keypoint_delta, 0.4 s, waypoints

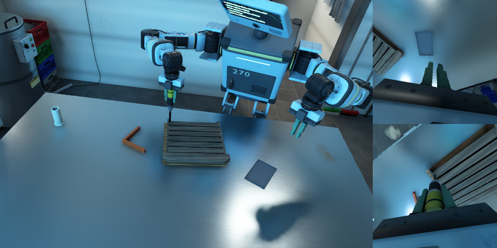R -22 750 1123, 0 100 0, 93 0 -36, 32. L 477 669 814, -11 99 -9, 63 0 -78, 11. Base. Camera 937, 5 63 78, 100 -7 0

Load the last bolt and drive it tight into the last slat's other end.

R500500504516500494484500507 L500500500 B500500500
